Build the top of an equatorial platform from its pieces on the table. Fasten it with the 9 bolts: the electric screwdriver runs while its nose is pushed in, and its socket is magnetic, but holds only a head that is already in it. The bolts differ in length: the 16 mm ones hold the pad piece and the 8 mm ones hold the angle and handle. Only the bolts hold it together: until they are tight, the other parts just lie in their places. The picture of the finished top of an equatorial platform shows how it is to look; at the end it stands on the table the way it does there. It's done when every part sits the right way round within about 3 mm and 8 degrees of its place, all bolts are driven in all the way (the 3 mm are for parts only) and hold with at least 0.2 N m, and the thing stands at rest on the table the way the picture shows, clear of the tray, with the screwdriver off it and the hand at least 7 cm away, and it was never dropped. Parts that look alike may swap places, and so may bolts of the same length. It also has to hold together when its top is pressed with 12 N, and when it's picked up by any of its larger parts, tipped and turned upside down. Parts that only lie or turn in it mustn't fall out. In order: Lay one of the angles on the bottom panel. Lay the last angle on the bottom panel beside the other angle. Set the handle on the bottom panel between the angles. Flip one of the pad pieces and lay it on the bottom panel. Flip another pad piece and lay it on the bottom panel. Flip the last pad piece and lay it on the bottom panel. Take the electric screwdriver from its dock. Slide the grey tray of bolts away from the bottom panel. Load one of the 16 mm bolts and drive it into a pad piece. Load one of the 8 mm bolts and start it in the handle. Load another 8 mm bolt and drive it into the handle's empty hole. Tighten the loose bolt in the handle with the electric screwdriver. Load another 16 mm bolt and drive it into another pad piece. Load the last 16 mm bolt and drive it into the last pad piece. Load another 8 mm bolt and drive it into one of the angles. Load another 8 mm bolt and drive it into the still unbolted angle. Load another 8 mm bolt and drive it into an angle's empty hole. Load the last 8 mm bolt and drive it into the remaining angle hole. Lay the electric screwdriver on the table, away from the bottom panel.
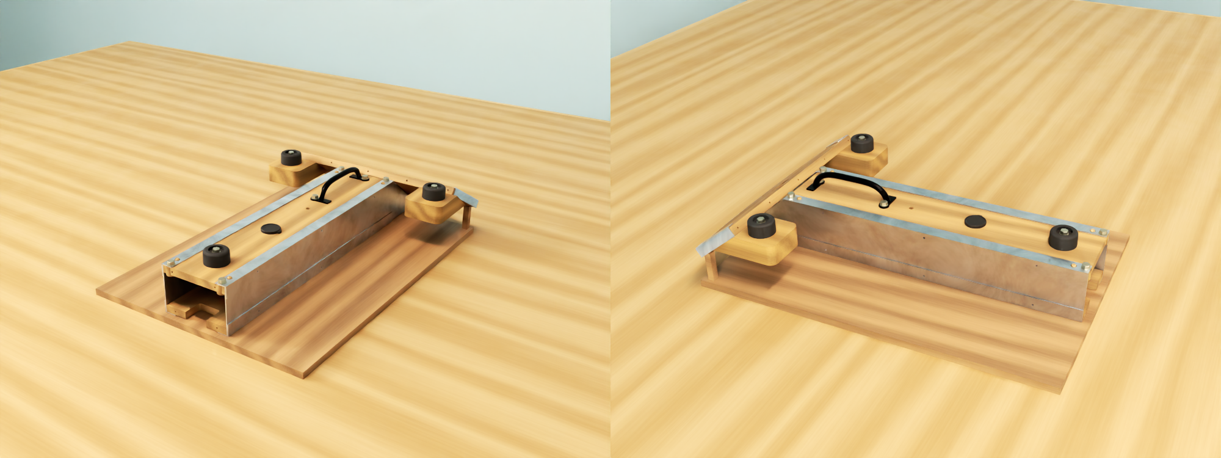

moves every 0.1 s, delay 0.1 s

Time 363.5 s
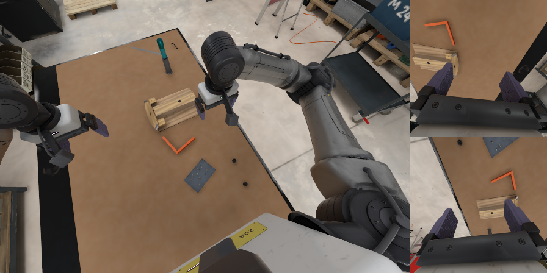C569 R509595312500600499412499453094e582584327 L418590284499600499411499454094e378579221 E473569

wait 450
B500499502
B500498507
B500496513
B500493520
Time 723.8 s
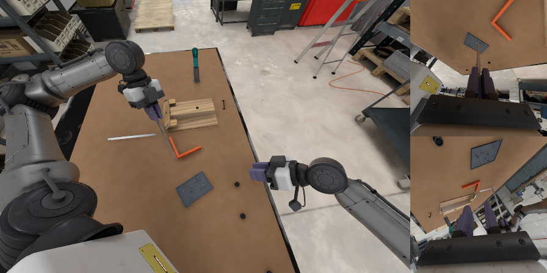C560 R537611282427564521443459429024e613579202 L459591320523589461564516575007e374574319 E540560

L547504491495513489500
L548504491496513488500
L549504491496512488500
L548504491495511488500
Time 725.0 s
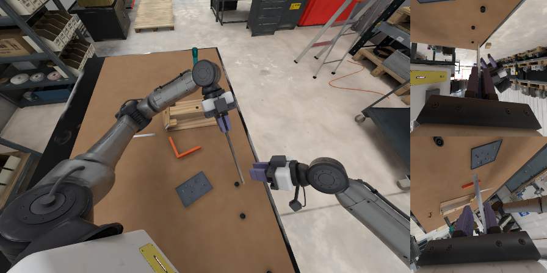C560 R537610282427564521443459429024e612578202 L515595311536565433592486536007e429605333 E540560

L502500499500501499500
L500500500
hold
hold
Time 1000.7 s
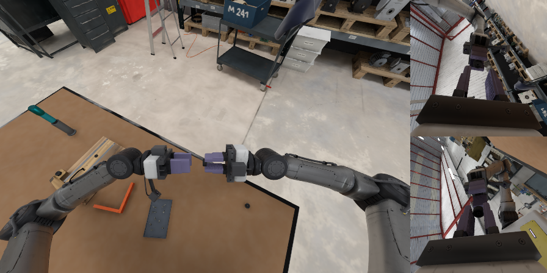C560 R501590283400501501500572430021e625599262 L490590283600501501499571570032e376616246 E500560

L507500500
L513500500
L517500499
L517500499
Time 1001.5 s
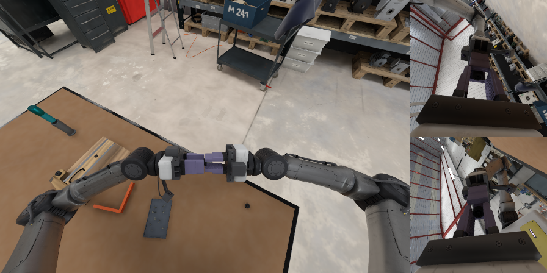C560 R501590283400501501500572430021e625599262 L500591283600500501499571570032e382616253 E500560

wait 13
L500499500
L500498500
hold
hold
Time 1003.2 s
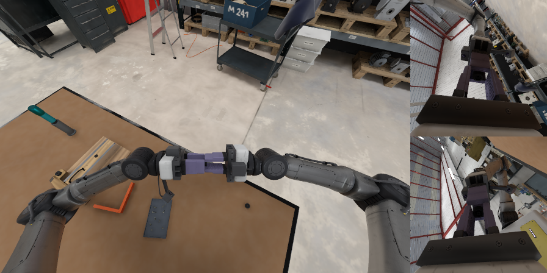C560 R501590283400501501500572430021e625599262 L500590283600501501499571570031e382616254 E500560

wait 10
L501500500500500500495
hold
L500500500500500499495
hold
L501500500500500500500
L501500500500500500495
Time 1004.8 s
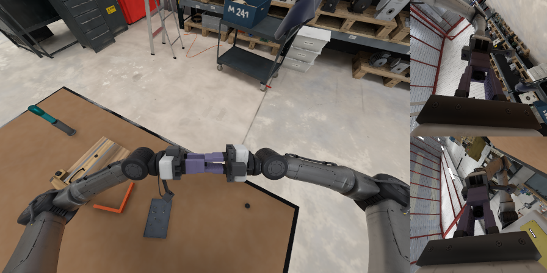C560 R501590283400501501500572430021e625599262 L500590283600500501499571571027e383617254 E500560

hold
L500500500500500500495
L500500500500501500495
L501500500
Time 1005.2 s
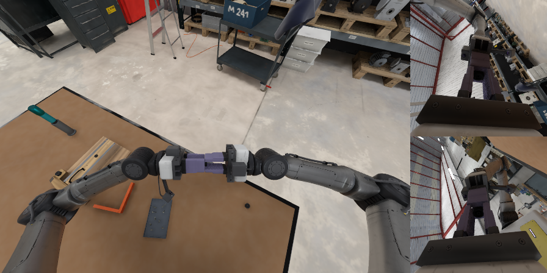C560 R501590283400501501500572430021e625599262 L500590283600500501499571571022e383616254 E500560

L501500500500500500495
L501500500500500500495
L500500500499500500504
hold
hold
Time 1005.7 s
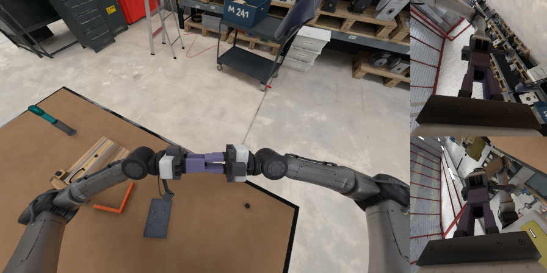C560 R501590283400501501500571430021e625599262 L500590283600500500500571570021e383617254 E500560

L501500500500500500500
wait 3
R500500500500500500515
R500500500500500500511
hold
hold
R501500500
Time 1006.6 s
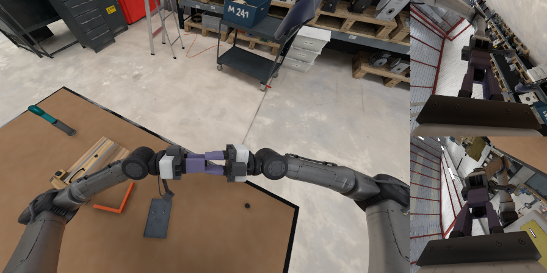C560 R502590283400501501500572430034e625599262 L500590283600500500500571570021e383617254 E500560

R504500500
R509500500
R515501500
R520501500
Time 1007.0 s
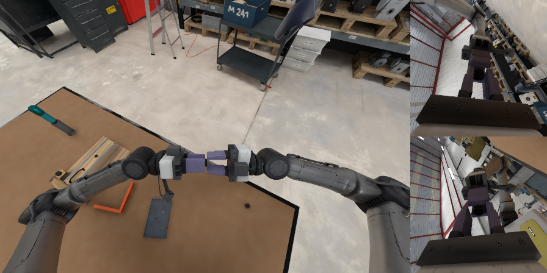C560 R504590283400501501500572430032e626600260 L500590283600500500500571570021e383617254 E500560

R521500500
R519500500
R514500500
R508500501e504500493
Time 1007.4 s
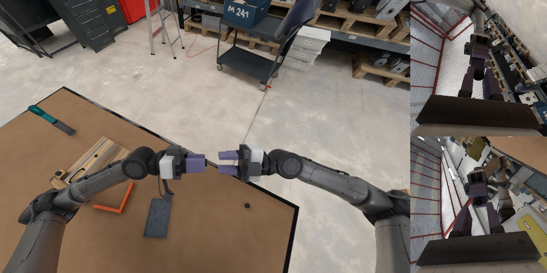C560 R512590283400501501500572430032e631603251 L500590283600500500500571570021e383617254 E500560

hold
hold
hold
hold
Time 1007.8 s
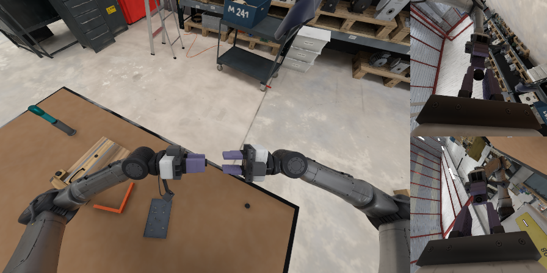C560 R514590283400501501500572430032e632603249 L500590283600500500500571570021e383617254 E500560

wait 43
R501501499500500500512 L499500500
R502504498499500497500 L495502499500500501500
R503509496497500494500 L490504499499500503500
R506516495495500490500 L482508499499500506500
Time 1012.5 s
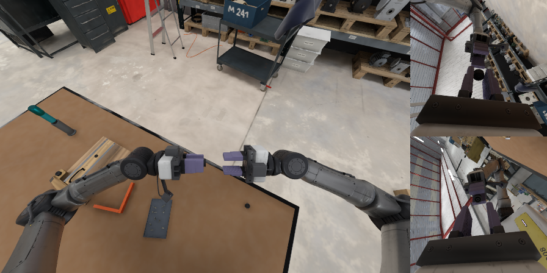C560 R515592282400504501502571429036e633602249 L499591282600501500499571570021e382616253 E500560

R509523495493501485500e512470501 L474513499498500509500
R512529494491502481500 L466518499498499512500
R515534495490503477500 L460521499498499514500
R515538496489504474500 L456522497497500515500
